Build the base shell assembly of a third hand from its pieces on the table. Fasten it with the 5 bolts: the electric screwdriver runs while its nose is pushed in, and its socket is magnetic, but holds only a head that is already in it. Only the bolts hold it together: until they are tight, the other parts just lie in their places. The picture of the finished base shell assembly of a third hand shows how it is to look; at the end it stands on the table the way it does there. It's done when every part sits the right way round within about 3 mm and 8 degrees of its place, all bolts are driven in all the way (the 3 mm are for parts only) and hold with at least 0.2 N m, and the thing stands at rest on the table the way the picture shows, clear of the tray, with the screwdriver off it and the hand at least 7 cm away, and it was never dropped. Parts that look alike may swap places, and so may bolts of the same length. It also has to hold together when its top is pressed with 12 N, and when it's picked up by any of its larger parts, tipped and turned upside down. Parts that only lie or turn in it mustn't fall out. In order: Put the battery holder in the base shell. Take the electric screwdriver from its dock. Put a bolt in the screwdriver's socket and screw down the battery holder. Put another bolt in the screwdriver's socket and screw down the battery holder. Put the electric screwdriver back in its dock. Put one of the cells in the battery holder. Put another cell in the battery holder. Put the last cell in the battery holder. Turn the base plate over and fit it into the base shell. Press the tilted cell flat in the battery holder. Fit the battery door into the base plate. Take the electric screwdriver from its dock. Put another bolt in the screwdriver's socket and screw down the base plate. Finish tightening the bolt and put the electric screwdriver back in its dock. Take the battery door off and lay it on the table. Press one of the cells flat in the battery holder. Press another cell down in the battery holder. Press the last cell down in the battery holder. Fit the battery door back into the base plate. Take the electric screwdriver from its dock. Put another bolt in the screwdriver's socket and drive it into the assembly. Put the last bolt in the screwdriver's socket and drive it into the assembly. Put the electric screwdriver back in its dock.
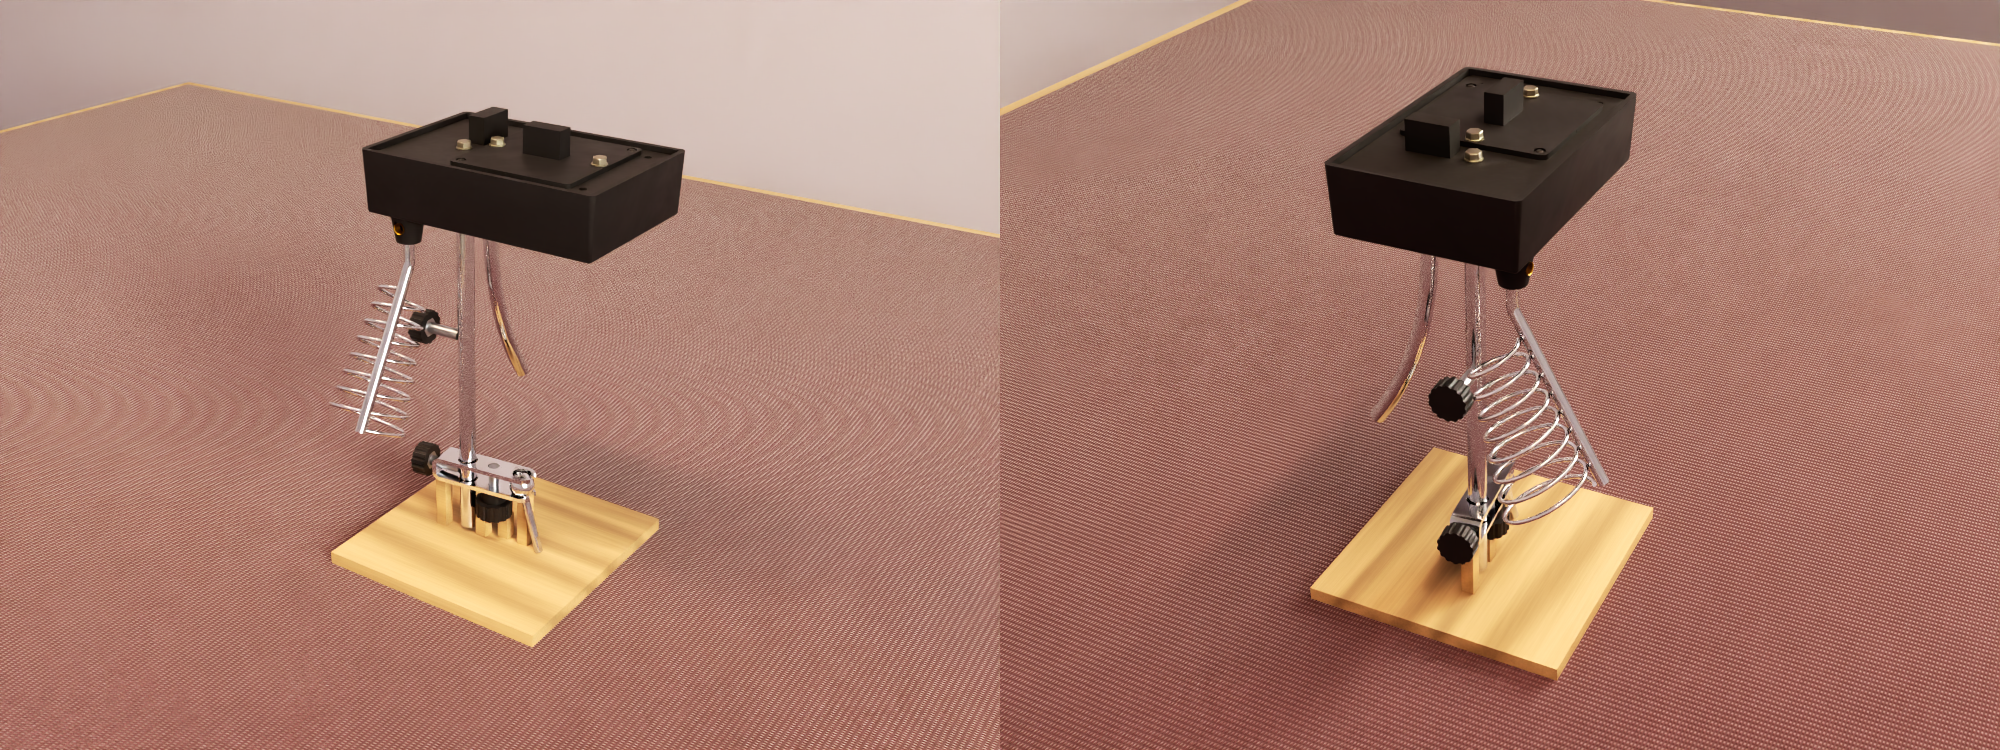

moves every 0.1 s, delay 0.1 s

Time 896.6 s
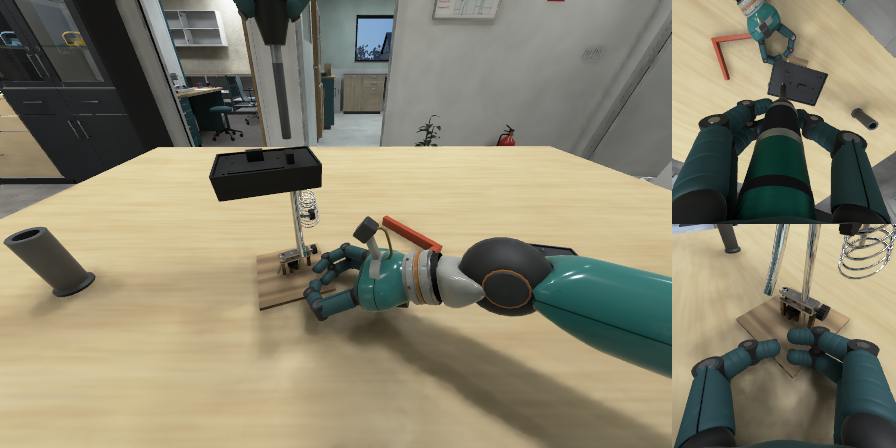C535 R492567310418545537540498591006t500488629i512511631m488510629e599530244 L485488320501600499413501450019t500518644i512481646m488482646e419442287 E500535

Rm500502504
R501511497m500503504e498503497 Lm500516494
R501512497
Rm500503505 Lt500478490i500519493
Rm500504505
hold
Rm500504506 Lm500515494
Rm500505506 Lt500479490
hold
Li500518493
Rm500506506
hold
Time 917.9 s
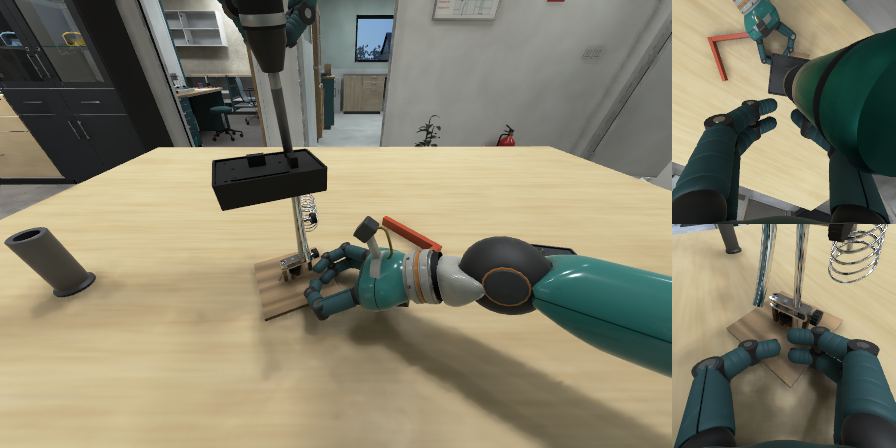C535 R492567310418544536540498592007t500488629i512511631m488512631e599530244 L485492320501600499413501450015t500516646i512485646m488484646e419451289 E500535

hold
hold
hold
hold
Rm500506506
hold
hold
hold
hold
hold
hold
hold
hold
hold
hold
hold
Rm500506506
hold
hold
hold
hold
Rm500505505
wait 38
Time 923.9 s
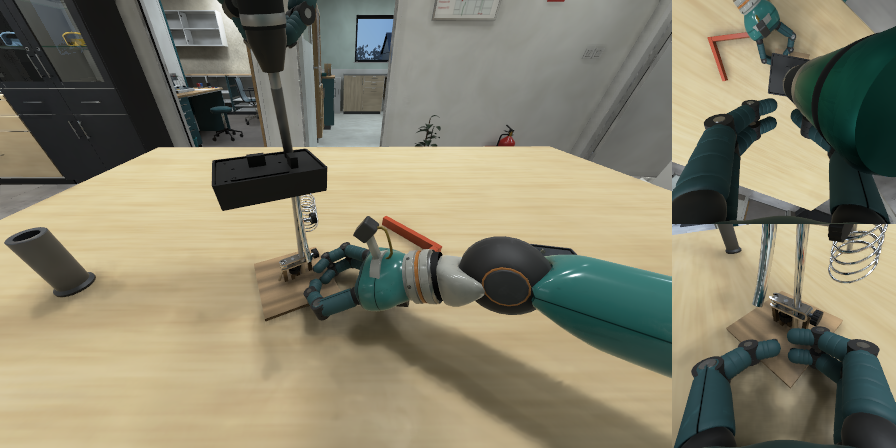C535 R492567310418544537540498592007t500488629i512511631m488511631e599530244 L485492320501600499413501450015t500516646i512485646m488484646e419451289 E500535

hold
hold
hold
hold
hold
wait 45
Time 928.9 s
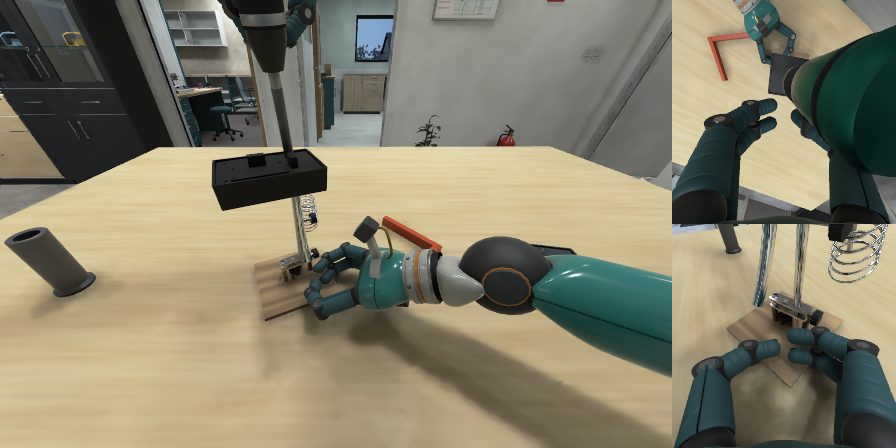C535 R492567310418544537540498592007t500488629i512511631m488511631e599530244 L485492320501600499413501450015t500516646i512485646m488484646e419451289 E500535

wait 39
Rm500505504
hold
hold
hold
Rm500505505
hold
hold
hold
hold
hold
hold
hold
hold
hold
hold
hold
hold
Rm500504506
hold
hold
hold
Rm500505505
hold
hold
hold
Rm500506505
hold
hold
hold
hold
hold
hold
hold
hold
hold
hold
Rm500506504
hold
hold
hold
hold
Rm500505505
hold
hold
hold
hold
hold
hold
hold
Rm500505506
hold
hold
hold
hold
hold
hold
hold
hold
hold
hold
hold
hold
Rm500505505
hold
hold
hold
hold
hold
hold
hold
hold
hold
hold
hold
hold
hold
hold
hold
hold
Rm500506505
hold
hold
hold
hold
hold
hold
hold
hold
hold
hold
hold
hold
hold
hold
hold
Rm500505505
hold
hold
hold
hold
hold
hold
hold
hold
hold
hold
hold
Lt500504500i500496500m500497500
L500500501
Li500497500m500497500
hold
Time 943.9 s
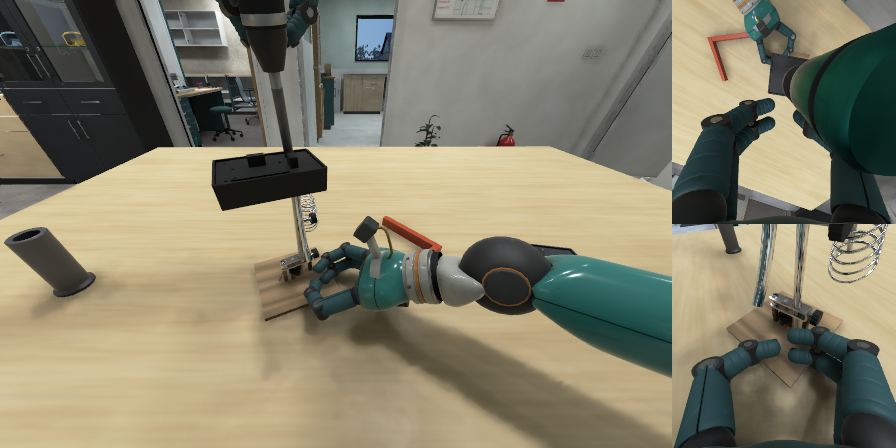C535 R492567310418544537540498592007t500488629i512511631m488511631e599530244 L485492320501600499413501450021t500519646i512482646m488482646e419451289 E500535

L500500501t500506500i500494500m500493500
L500499501t500506500
L500499501t500506500i500494500m500494500
L500499501t500508500i500491500m500492500
L500499501t500506500i500494500m500494500
Lt500511500i500489500m500489500
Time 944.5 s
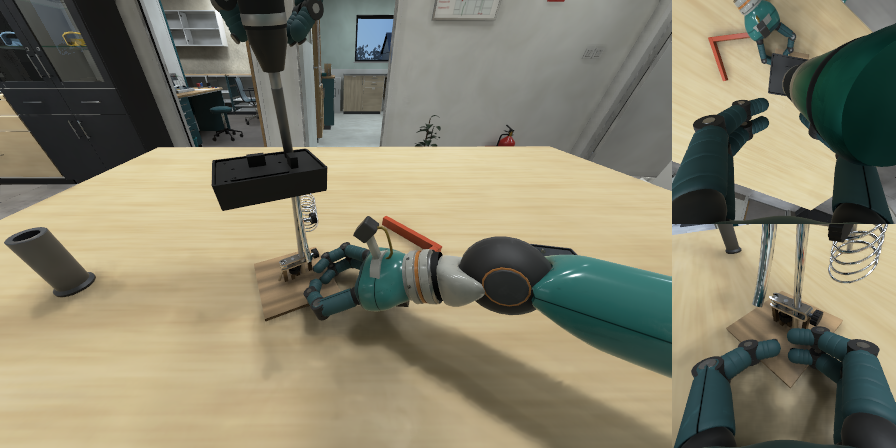C535 R492567310418544537540498592007t500488629i512511631m488511631e599530244 L485491320501600499413501450036t500527646i512474647m488474646e419451289 E500535

L499500501
hold
hold
hold
L500500502t500506500i500493500m500493500
Lt500506500
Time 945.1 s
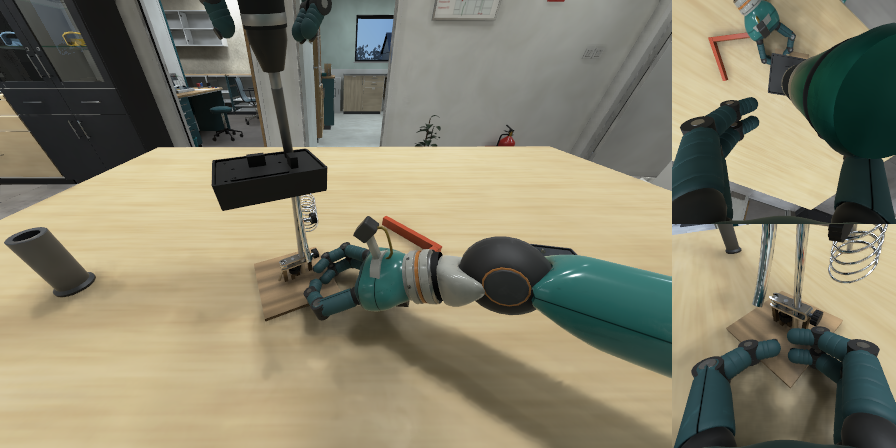C535 R492567310418544537540498592007t500488629i512511631m488511631e599530244 L485491320501600499413501450057t500538646i512464646m488464646e419450289 E500535

L501500501
hold
L500500501
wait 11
Rm500505504
hold
hold
hold
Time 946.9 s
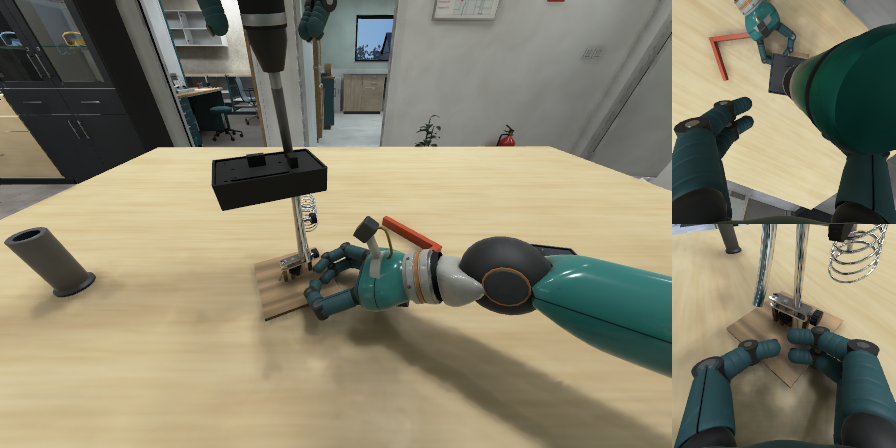C535 R492567310418544536540498592007t500488629i512511631m488512630e599530244 L485490320501600499413501450069t500544646i512457646m488457646e419450289 E500535

hold
Rm500505505
hold
hold
hold
hold
hold
hold
hold
hold
hold
hold
hold
hold
hold
hold
Rm500505506
hold
hold
hold
hold
hold
hold
hold
hold
hold
hold
hold
hold
hold
Rm500506505
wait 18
Rm500506504
hold
hold
hold
Rm500505505
hold
hold
hold
hold
hold
hold
hold
hold
Rm500504506
hold
hold
hold
Rm500505505
hold
hold
hold
hold
Rm500506505
hold
hold
hold
hold
hold
hold
hold
hold
hold
hold
hold
hold
hold
Rm500506504
hold
hold
hold
hold
hold
Rm500505505
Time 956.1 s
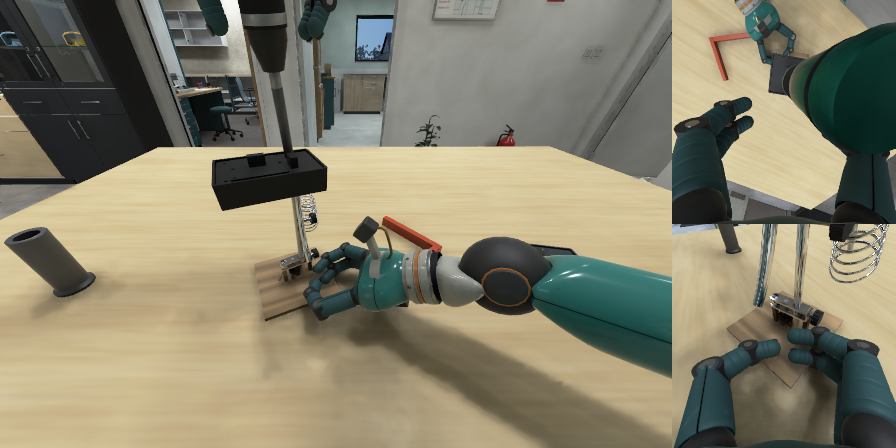C535 R492567310418544536540498592007t500488629i512511631m488512630e599530244 L485490320501600499413501450069t500544646i512457646m488457646e419450289 E500535

hold
hold
hold
hold
hold
hold
hold
Rm500505506
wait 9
Rm500505505
hold
hold
hold
hold
L500499501
L500494501e501492499
L499490501
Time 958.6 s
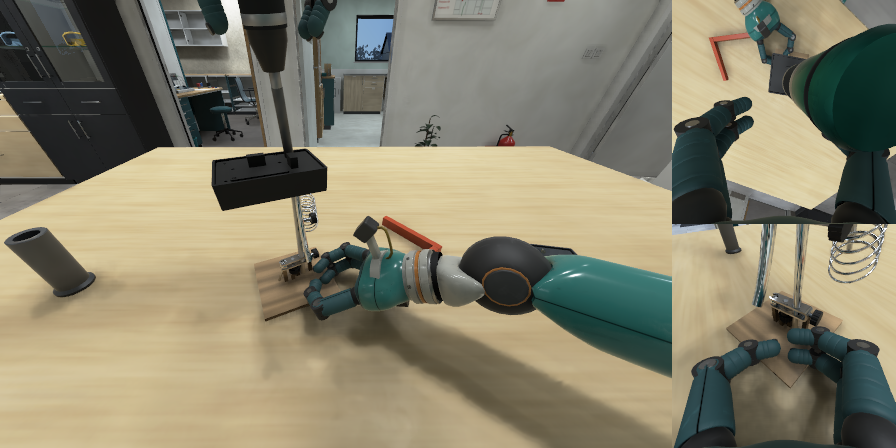C535 R492567310418544537540498592006t500488629i512511631m488511631e599530244 L485490320501600499413501450069t500544646i512457646m488457646e419450289 E500535

L496490498e496487496
L495494494
L495495491501500500500
L496498490503499500500
L499500490505499500500
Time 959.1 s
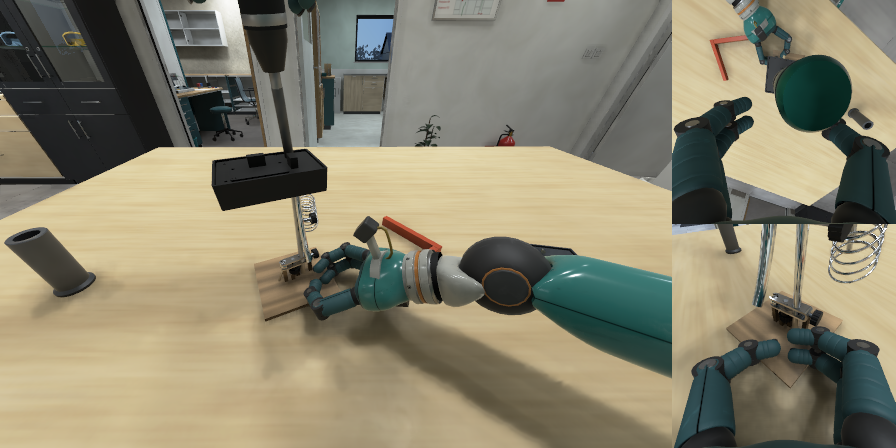C535 R492567310418544537540498592006t500488629i512511631m488511631e599530244 L483486317501600501413502450069t500544646i512457646m488457646e416445287 E500535

L503502490507500500500
Rm500506505 L505502490508499500500
L505502490509499500500
L505502491509500500500e498493497
L505501492507500500500
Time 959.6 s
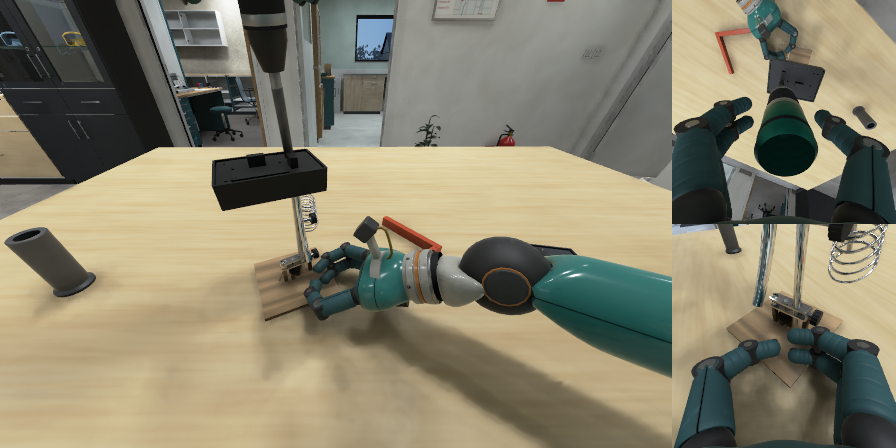C535 R492567310418544537540498592007t500488629i512511631m488511631e599530244 L485486311501599516414509450069t500544646i512457646m488457646e413444285 E500535

L503500496504500500500
hold
hold
hold
hold
hold
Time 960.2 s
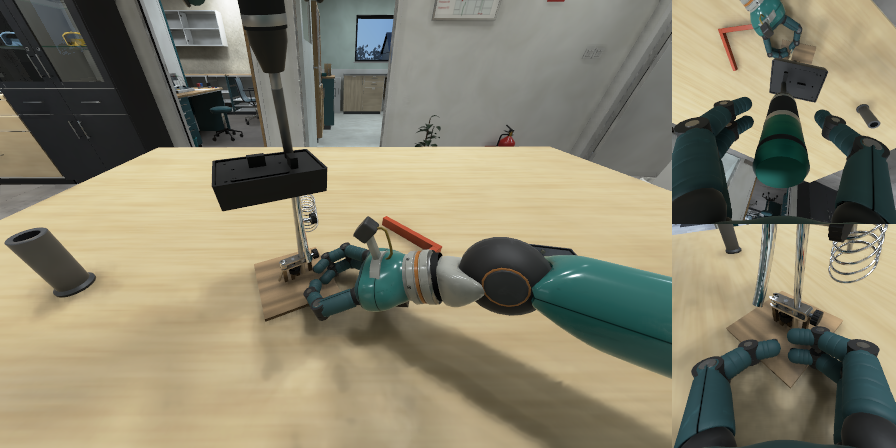C535 R492567310418544537540498592007t500488629i512511631m488511631e599530244 L486486309501598521414512450069t500544646i512457646m488457646e413442285 E500535

hold
hold
hold
Rm500505505
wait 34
L500501501t500495500i500505500m500505500
L500504501
L500507502t500495500i500505500m500505500
L500509502t500495500i500505500m500505500
L500509502t500499500i500501500m500501500
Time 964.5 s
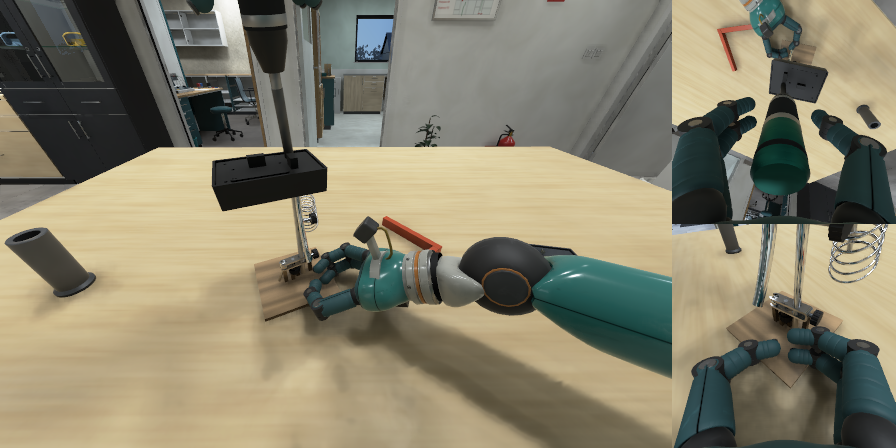C535 R492567310418544537540498592007t500488629i512511631m488511631e599530244 L486488309501598521414512450061t500539646i512461646m488461646e412443285 E500535

L500509503499500499500t500492499i500506500m500506500
L500508503t500484496i500512498m500512498
L500505502t500480495i500516497m500515497
Lt500504500i500499500m500499500
Lt500511503
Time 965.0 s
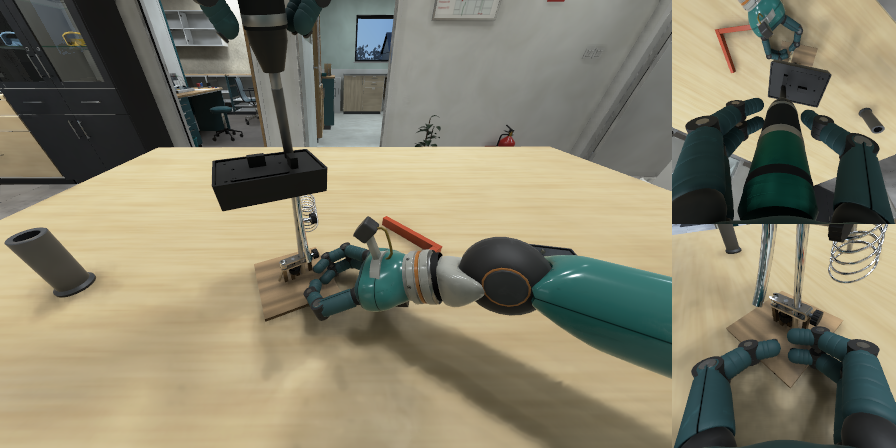C535 R492567310418544537540498592007t500488629i512511631m488511631e599530244 L486491310502598520414512450040t500527644i512470646m488470646e412445285 E500535

Lt500514503i500491502
Lt500506501m500496501
Lt500502500
hold
hold
hold
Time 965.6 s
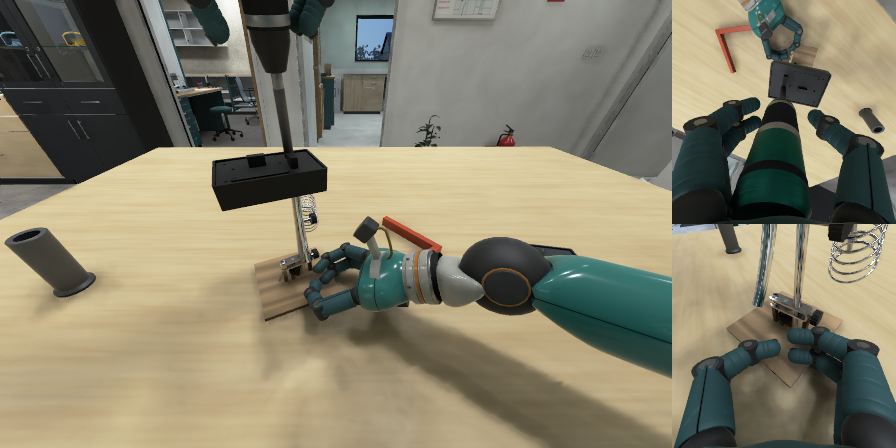C535 R492567310418544537540498592007t500488629i512511631m488511631e599530244 L486491310502598520414512450052t500536645i512466647m488466647e412445285 E500535

hold
hold
hold
hold
hold
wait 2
